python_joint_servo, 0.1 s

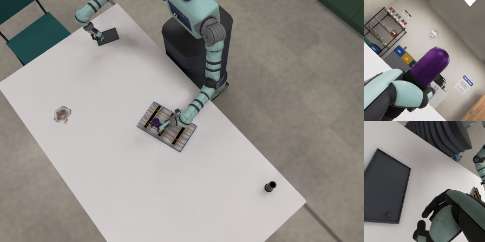R joints 44 59 -27 72 130 -111 -83, 512 -379 66, 30 -3 -95, -54 82 -20, 1, tips 15 29 90, 15 49 91, 6 36 62. L joints 25 24 18 78 120 -45 18, 618 329 181, 46 -88 11, -88 -47 -8, 0, tips 30 -53 87, 16 -28 65, 5 -26 63. Torso joints 222. Base. Camera 829 980 1909, -19 -29 -94, -76 64 -5
right.servo_j([0.764, 1.030, -0.471, 1.251, 2.265, -1.943, -1.449])
right.gripper.move(0.001)
right.move_thumb(0.015, 0.029, 0.090)
right.move_index(0.015, 0.049, 0.091)
right.move_middle(0.006, 0.036, 0.062)
left.servo_j([0.428, 0.423, 0.309, 1.357, 2.091, -0.785, 0.308])
left.gripper.move(0.000)
left.move_thumb(0.030, -0.053, 0.087)
left.move_index(0.016, -0.028, 0.065)
left.move_middle(0.005, -0.026, 0.063)
torso.move(0.222)
base.move(0.000, 0.000, 0.000)

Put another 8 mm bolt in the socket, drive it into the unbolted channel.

right.servo_j([0.851, 0.987, -0.570, 1.130, 2.325, -2.145, -1.548])
right.move_index(0.015, 0.049, 0.092)
right.move_middle(0.005, 0.036, 0.063)
left.servo_j([0.432, 0.409, 0.321, 1.339, 2.113, -0.799, 0.290])
left.move_thumb(0.028, -0.064, 0.080)
left.move_index(0.017, -0.036, 0.041)
left.move_middle(0.004, -0.039, 0.046)
